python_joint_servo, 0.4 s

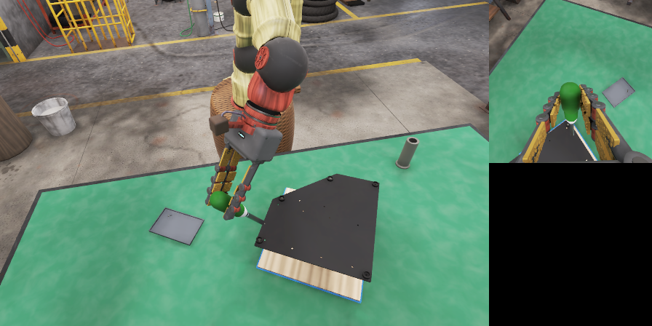R joints 6 15 20 78 -32 56 -105, 704 -195 321, 21 -46 -86, -91 -42 0, 35. Torso joints 136. Base. Camera 1067 -198 776, -71 10 -70, 20 98 -6
arm.servo_j([0.110, 0.263, 0.342, 1.359, -0.562, 0.971, -1.833])
arm.gripper.move(0.035)
torso.move(0.136)
base.move(0.000, 0.000, 0.000)

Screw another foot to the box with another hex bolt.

arm.servo_j([-0.080, 0.319, 0.346, 1.289, -0.763, 1.059, -1.585])
arm.gripper.move(0.026)
